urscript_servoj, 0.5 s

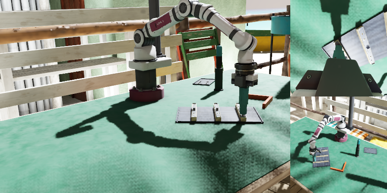R joints -4 61 62 -18 67 67, 527 40 41, 0 0 -100, -99 -15 0, 0. Camera 1165 -851 396, -78 56 -26, 60 80 -5
servoj([-0.0746, 1.0611, 1.0809, -0.3133, 1.1689, 1.1775])
rq_move(255)

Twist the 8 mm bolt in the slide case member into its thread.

servoj([-0.0740, 1.0565, 1.0946, -0.3040, 1.1502, 2.2610])
